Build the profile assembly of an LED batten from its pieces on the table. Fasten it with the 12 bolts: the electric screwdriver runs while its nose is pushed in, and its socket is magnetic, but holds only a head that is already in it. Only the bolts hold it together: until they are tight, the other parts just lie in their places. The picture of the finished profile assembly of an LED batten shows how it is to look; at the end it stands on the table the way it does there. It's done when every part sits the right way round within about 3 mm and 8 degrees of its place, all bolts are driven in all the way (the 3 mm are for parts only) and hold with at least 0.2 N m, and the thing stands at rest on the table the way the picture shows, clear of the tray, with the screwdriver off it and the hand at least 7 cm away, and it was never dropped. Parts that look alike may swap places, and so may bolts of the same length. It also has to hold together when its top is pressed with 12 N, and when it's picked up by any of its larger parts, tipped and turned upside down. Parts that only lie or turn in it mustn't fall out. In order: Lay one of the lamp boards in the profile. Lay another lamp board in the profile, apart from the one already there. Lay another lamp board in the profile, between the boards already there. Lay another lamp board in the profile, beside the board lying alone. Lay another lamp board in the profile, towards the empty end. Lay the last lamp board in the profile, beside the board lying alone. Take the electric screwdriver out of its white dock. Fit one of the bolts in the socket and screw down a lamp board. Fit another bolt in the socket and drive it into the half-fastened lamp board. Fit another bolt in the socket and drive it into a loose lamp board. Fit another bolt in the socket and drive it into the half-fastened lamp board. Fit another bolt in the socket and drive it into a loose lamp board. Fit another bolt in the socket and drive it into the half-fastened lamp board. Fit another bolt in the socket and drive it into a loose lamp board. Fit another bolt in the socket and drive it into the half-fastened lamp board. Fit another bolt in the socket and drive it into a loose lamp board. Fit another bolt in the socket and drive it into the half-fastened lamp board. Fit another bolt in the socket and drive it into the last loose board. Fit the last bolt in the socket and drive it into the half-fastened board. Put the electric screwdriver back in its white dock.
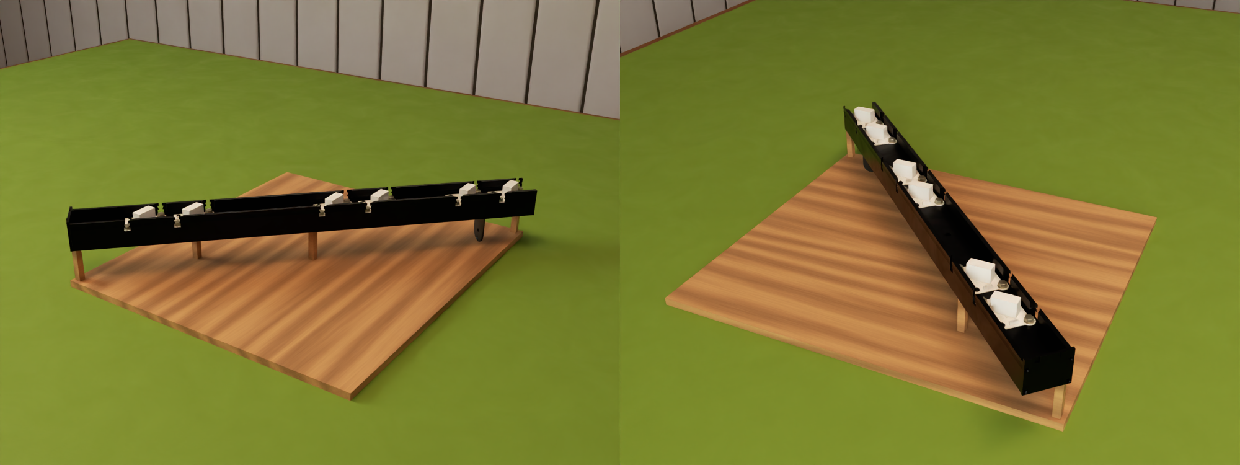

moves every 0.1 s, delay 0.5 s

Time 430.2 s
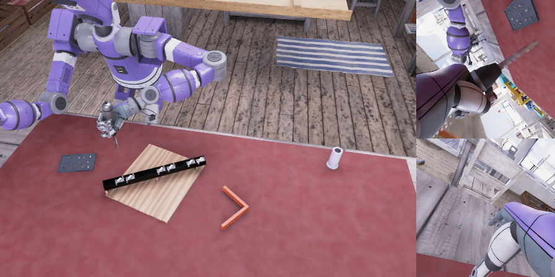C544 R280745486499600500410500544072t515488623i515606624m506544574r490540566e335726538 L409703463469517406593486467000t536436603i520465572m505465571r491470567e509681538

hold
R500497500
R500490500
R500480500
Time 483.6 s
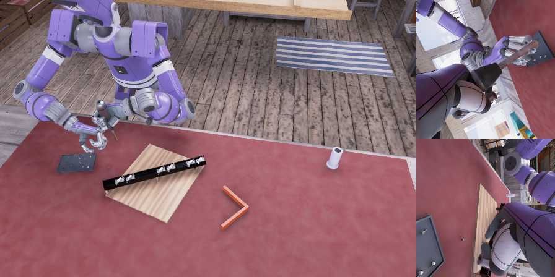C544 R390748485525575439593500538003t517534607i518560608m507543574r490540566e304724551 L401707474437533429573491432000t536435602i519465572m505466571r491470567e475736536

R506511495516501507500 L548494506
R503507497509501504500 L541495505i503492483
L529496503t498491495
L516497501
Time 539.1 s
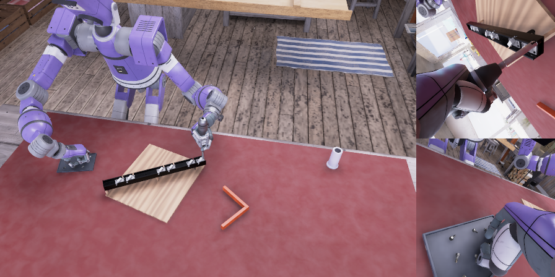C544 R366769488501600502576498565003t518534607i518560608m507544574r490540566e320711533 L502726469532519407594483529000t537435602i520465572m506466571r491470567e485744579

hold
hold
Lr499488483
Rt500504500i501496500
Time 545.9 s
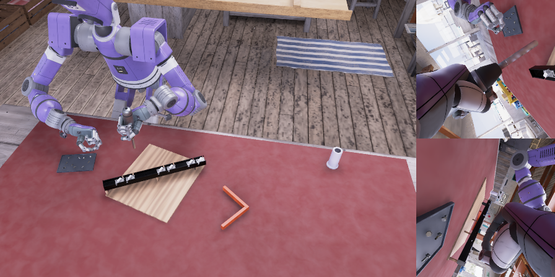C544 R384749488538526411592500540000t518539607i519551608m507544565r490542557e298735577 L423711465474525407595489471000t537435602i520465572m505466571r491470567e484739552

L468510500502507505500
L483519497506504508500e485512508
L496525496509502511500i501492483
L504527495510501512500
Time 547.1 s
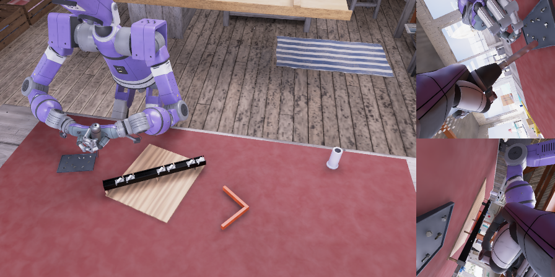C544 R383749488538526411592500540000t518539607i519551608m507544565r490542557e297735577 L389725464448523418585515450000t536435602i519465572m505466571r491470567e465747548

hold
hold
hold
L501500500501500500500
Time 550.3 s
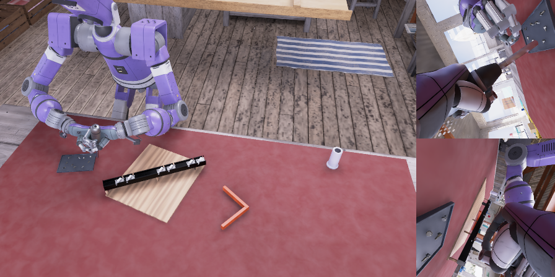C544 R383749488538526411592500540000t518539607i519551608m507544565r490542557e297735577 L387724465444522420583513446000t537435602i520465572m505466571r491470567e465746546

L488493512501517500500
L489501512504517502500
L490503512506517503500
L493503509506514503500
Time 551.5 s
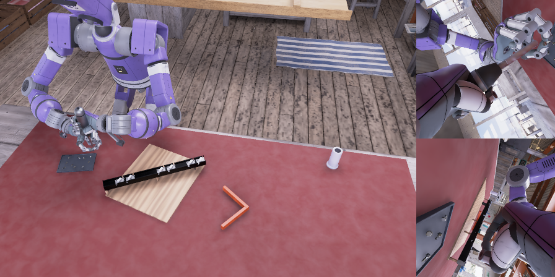C544 R383749488538526411592500540000t518539607i519551608m507544565r490542557e297735577 L371714480409518462538498407000t537435602i520465572m505466571r491470567e458736528

Lm500492485r499488483
hold
hold
hold
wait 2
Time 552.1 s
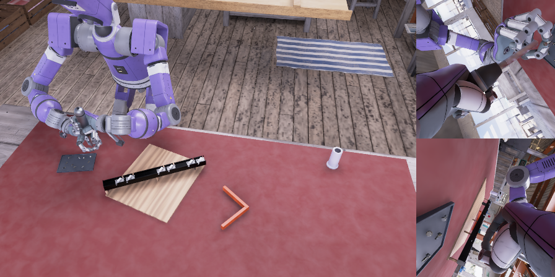C544 R383749488538526411592500540000t518539607i519551608m507544565r490542557e297735577 L371713480409518463538498407000t537435602i520465572m506466571r491470567e458736527

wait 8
L499500499500500498500
Rt500503498 L496502497500502495500
L494503496499503493500
L493504496499503493500
Rt500503499 L494504497500502494500
L496503500
L498502501
L498502502t498492495m500492485
L498501501r498488483
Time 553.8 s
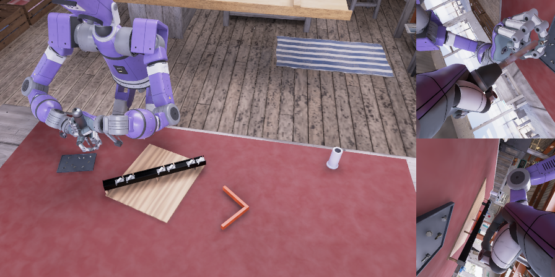C544 R383749488538526411592500540000t518539607i519551608m507544565r490542557e297735577 L370715479409523465535495406000t537435602i520465572m506466571r491470567e457734525

L499500501
L499500501
L499501501r499488483
L499500501t497492495
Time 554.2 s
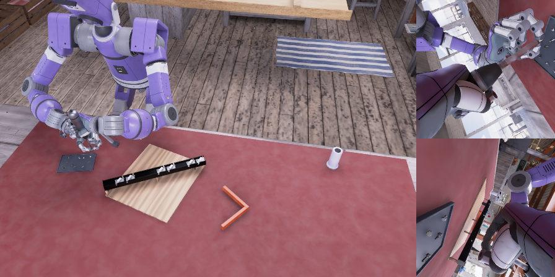C544 R383749488538526411592500540000t518539607i519551608m507544565r490542557e297735577 L368716479410527466533493406000t537435602i520465572m506466571r491470567e455732523

L498500501
hold
L500500499
hold
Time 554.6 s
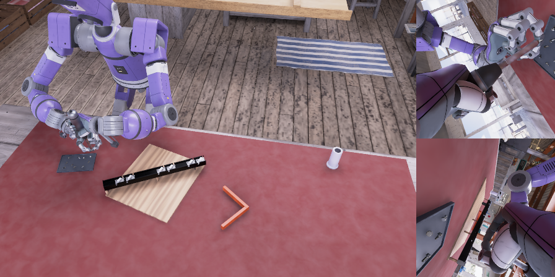C544 R383749488538526411592500540000t518539607i519551608m507544565r490542557e297735577 L367717479410527466533493406000t537435602i520465572m505466571r491470567e455733523

L502499499
L502499500
L502499502
L500500503
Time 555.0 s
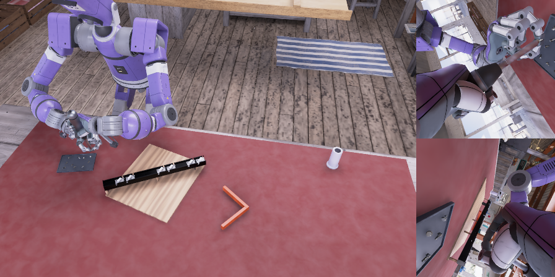C544 R383749488538526411592500540000t518539607i519551608m507544565r490542557e297735577 L366717479410527466533493406000t537435602i520465572m505466571r491470567e454733523

L499500502
R500499500 L498500501r500488483
L499500499
hold
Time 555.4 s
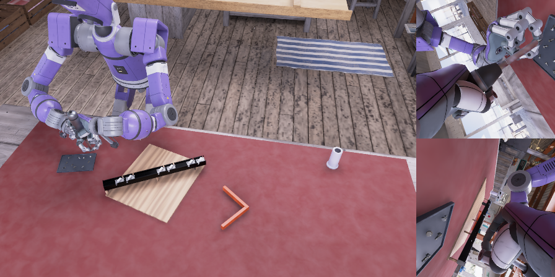C544 R383749488538526411592500540000t518539607i519551608m507544565r490542557e297735577 L367717479410527466533493406000t537435602i520465572m505466571r491470567e455733523

hold
L501499500
L501498500
L501497499i502492483r499488483
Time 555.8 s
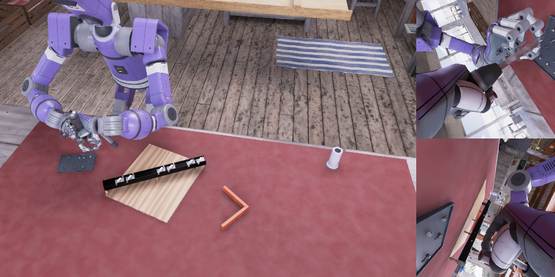C544 R384749488538526411592500540000t518539607i519551608m507544565r490542557e297735577 L367718480410527466533493406000t537435602i520465572m505466571r491470567e455733524

L500495499
L500494500
Rt500504498 L500493500
R500501500t500504497i500497499 L500494500
L500494499t496492495
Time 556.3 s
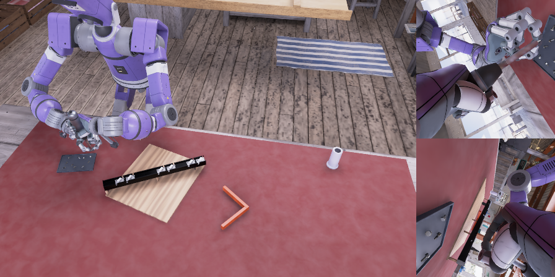C544 R383748488538526411592500540000t518539607i519551608m507544565r490542557e297735577 L367718479410527466533493406000t537435602i520465572m505466571r491470567e455733523

Rt500504498 L500495499
L500497500
hold
hold
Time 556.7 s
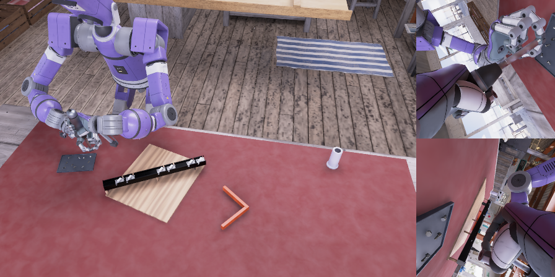C544 R383749488538526411592500540000t518539607i520550607m507544565r490542557e297735577 L367716479410527466533493406000t537435602i520465572m505466571r491470567e454732522

Rt500504498
L500499500
hold
Lt497492495
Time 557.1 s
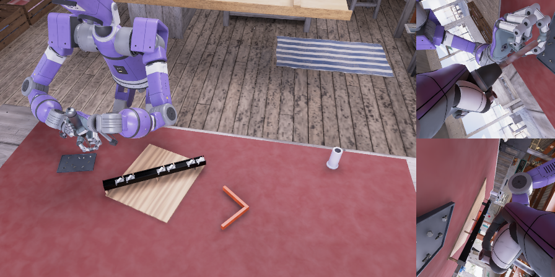C544 R383749488538526411592500540000t518540606i519550607m507544565r490542557e298735577 L366714479410527466533493406000t536435602i520465572m505466571r491470567e454731522

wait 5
Lt498492495
hold
hold
hold
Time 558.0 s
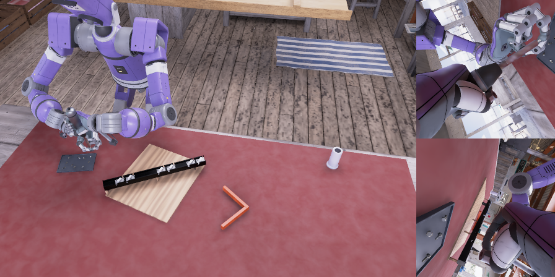C544 R383749488538526411592500540000t518540606i519550607m507544565r490542557e298735577 L366714479410527466533493406000t536435602i520465572m505466571r491470567e454731522

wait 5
Lr498488483
hold
hold
hold
Li502492482m501492485
Lr499488483
hold
hold
hold
hold
Lt497492495
Lm500492485r500488483
hold
hold
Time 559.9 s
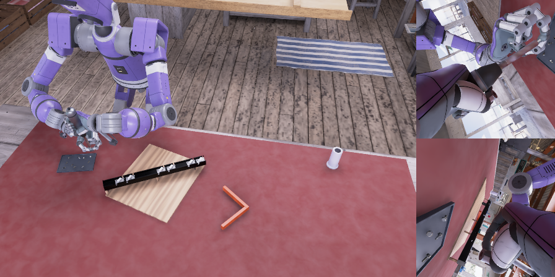C544 R383749488538526411592500540000t518540606i519550607m507544565r490542557e298735577 L366714479410527466533493406000t537435602i520465572m506466571r491470567e454731522

hold
hold
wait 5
Lr499488483
hold
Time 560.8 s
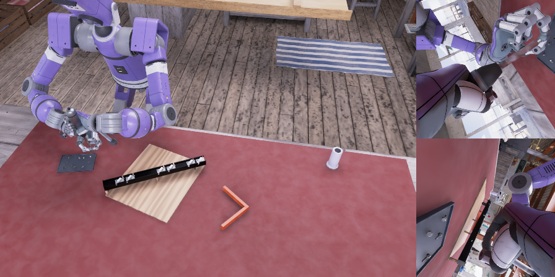C544 R383749488538526411592500540000t518540606i519550607m507544565r490542557e298735577 L366714479410527466533493406000t537435602i520465572m506466571r491470567e454731522

hold
hold
hold
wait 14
Lr498488484
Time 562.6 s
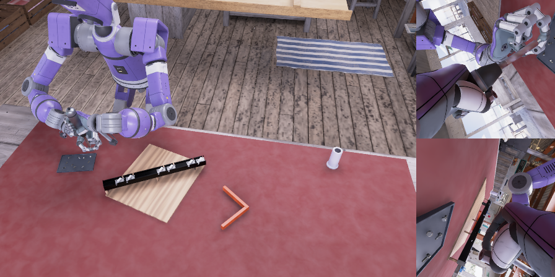C544 R383749488538526411592500540000t518540606i519550607m507544565r490542557e298735577 L366714479410527466533493406000t537435602i520465572m506466571r491470567e454731522

hold
hold
hold
Lt496492495
Lr499488483
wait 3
L500498500
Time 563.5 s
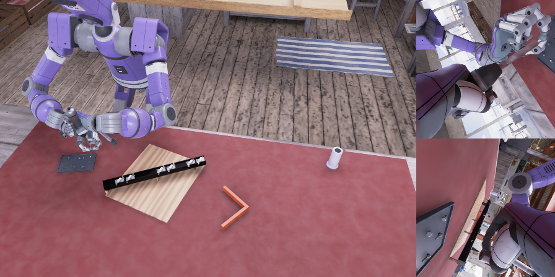C544 R383749488538526411592500540000t518540606i519550607m507544565r490542557e298735577 L366714479410527466533493406000t537435602i520465572m505466571r491470567e454731522

Rt500502499i500500499m499500502r500499502 L500493499r500488483
R499500501t500497500i499506500m500498504r500499505 L503488499500499499500
R494499505t500494501i499510501m500501506r500499506 L517489498499494500500t497492495
R489499509501501500500t500494500m500500504r500499506e488493509 L533492497499489500500
R483499511506505503500r500499504 L544497497499485500500
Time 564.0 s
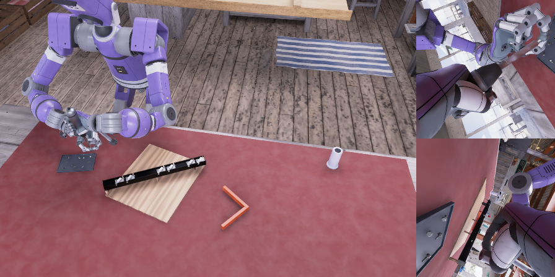C544 R383749488538526411592500540000t518540606i519550607m507544565r490542557e298735577 L366714479410527466533493406000t536435602i519465572m505466571r491470567e454731522

R478497512512509505500m500500502 L548500497499483500500t498492495
R477495508518513506500m500500502e491492506 L550501497499483499500r499488483
R479496502522516507500m500500502 L550500497499484499500
R481496499524518506500m500500502 L549501497499484500500
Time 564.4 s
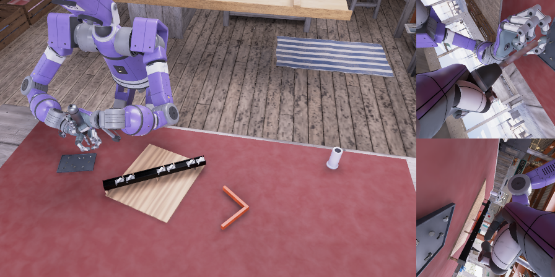C544 R381749489538526411592500540000t518536607i519557608m507544570r490541563e297735578 L371710477412526460539492408000t536434602i519465572m505466571r491470567e456731522

R481495498524518505500 L550502497499483500500
R482496498524518503500 L548502496498483499500
R482498498525518501500 L548502495498482499500
R484501499525518500500 L547503495499483499500e514503531
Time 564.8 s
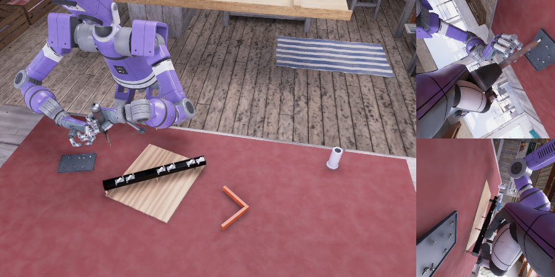C544 R372748493522547414597501525003t517534606i518560608m507544572r490540566e290729581 L393710475425525439561490421000t537434601i519465572m505466571r491470567e473734532

R485504499525518499500 L549503495499483498500
R488508497523517497500 L548502495499483498500
R489512496523517495500 L548502495500483499500
R489515497523518494500 L550502495500482499500i503492483
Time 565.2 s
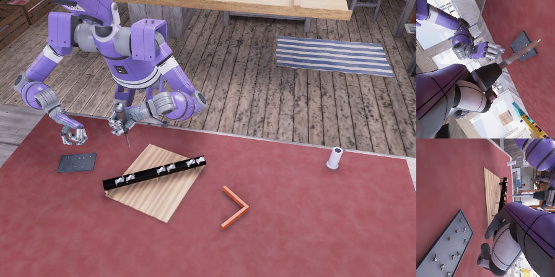C544 R363748493497575434600503499003t517534606i518560608m507543574r490540566e292729575 L416710473443523421579488439000t537434601i519465572m505466571r491470567e486735547

R490516498522517493500 L550502495499482499500
R491513498517514494500 L549502495499482499500
R494509498512510495500 L548503495500482498500
R497505499506505497500 L547502494500483498500
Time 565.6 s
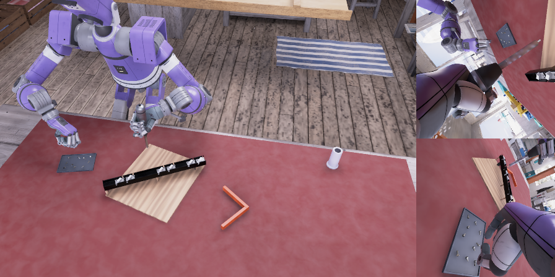C544 R356751493487594469596504474003t517534606i518560608m507544574r490540566e294727567 L438711470465521409591486462000t537434601i519465572m505466571r491470567e492736560

L546502494499483499500i502492483e497504507
L540505496500486499500
L535507497500490499500
L528510498500494500500
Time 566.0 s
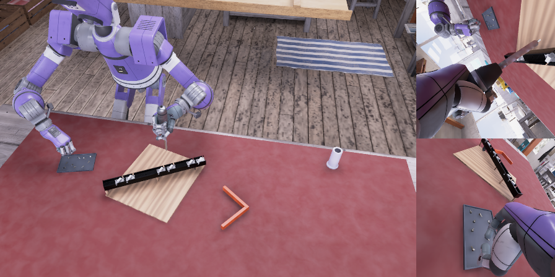C544 R352757494493600500588506453003t517534606i518560608m507544574r490540566e297727564 L461712468491520402598485488000t537434601i520465572m505466571r491470567e494737570

L521512498501497500500
L516511499
L510507499
L505504500
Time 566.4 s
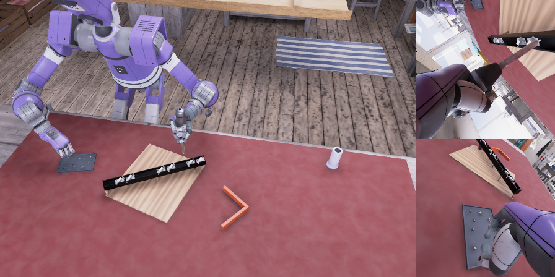C544 R352758494495600504587506451003t517534606i518560608m507544574r490540566e298728563 L481714466513518402598483509000t537434601i520465572m505466571r491470567e493738574

L501500500501499501500
hold
hold
hold
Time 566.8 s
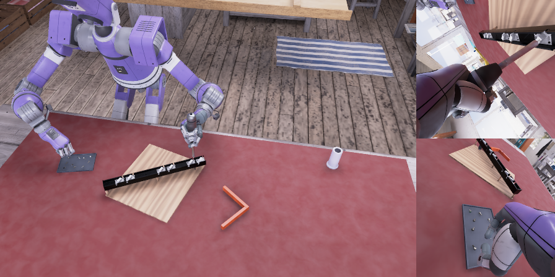C544 R352758494495600504587506451003t517534606i518560608m507544574r490540566e298728563 L490719465516518403598483513000t537434601i520465572m505466571r491470567e493739576

hold
Lt497492496
hold
hold
hold
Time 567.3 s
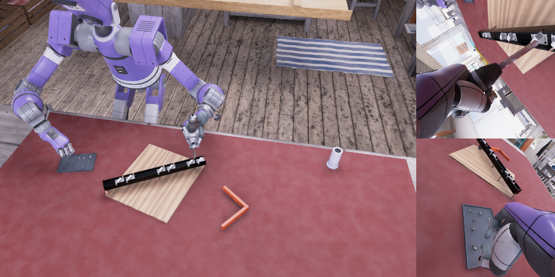C544 R352758494495600504587506451003t517534606i518560608m507544574r490540566e298728563 L491719465517518403598483514000t537434601i520465572m505466571r491470567e492739576

Lr498488483
hold
hold
Lr499488483
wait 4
Lt497492494
hold
hold
Lt497492495
hold
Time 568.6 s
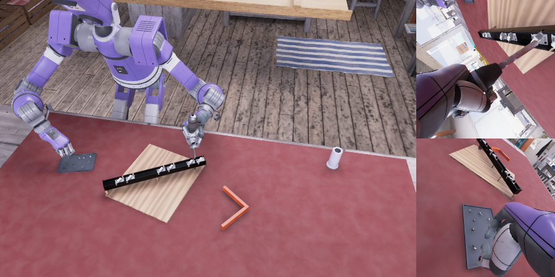C544 R352758494495600504587506451003t517534606i518560608m507544574r490540566e298728563 L491719465517518403598483514000t537434601i520465572m505466571r491470567e492739576

L502499500500501500500
L504499499499501499500i501492482
L505499498498500499500
L504499498498500499500t497493496r500488483
L504499499498500499500
L503499500498500499500
L501501501498500500500
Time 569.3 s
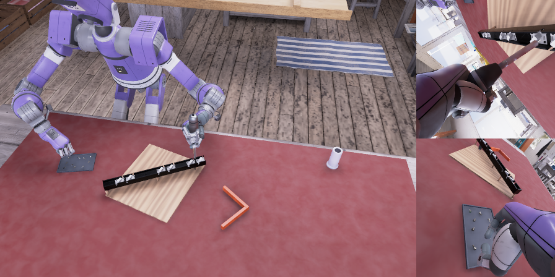C544 R352758494495600504587506451003t517534606i518560608m507544574r490540566e298728563 L491719465516517403598483514000t537434601i520465572m505466571r491470567e492739576

L500503501499500500500i502492482
L500505501
L500505501
L500503500
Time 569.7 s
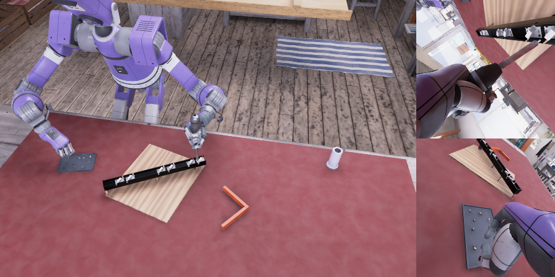C544 R352758494495600504587506451003t517534606i518560608m507544574r490540566e298728563 L493719464517513402597482514000t536434601i519465572m505466571r491470567e492739575

L500502500
L500501500r499488482
L500501500
L500502499502500500500
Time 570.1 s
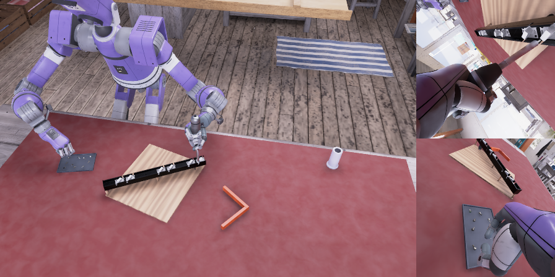C544 R352758494495600504587506451003t517534606i518560608m507544574r490540566e298728563 L493721464517511402597482515000t536434601i519465572m505466571r491470567e490741576

L500502497503500501500
L501502496504500501500i503492483
L502502496505500501500
L502501496505500502500
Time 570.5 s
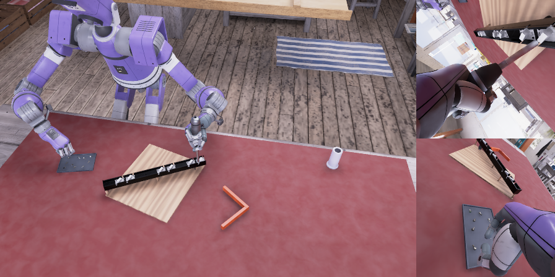C544 R352758494495600504587506451003t517534606i518560608m507544574r490540566e298728563 L493722464517511402597482515000t536434601i519465572m505466571r491470567e490741576

L501501496
L501502497503500501500
L501502498
L500502500r499488483
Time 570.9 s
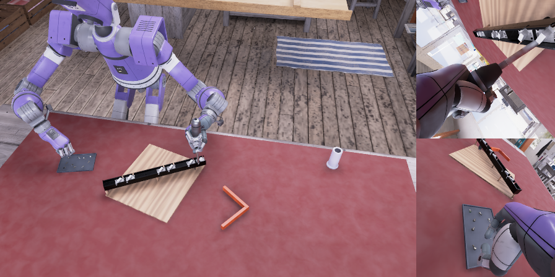C544 R352758494495600504587506451003t517534606i518560608m507544574r490540566e298728563 L494723463517515402597482514000t536434601i520465572m505466571r491470567e491740575

L499502500
L500499500
L500499500
Lm500492486
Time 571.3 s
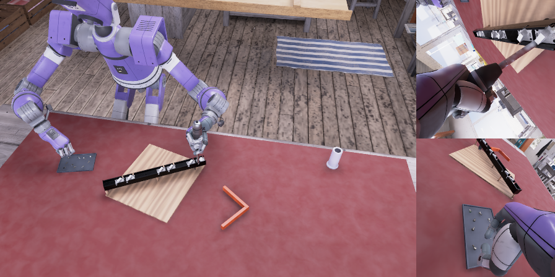C544 R352758494495600504587506451003t517534606i518560608m507544574r490540566e298728563 L494724461516519403598483513000t537434601i520465572m505466571r491470567e492739573

hold
Li502492482
hold
hold
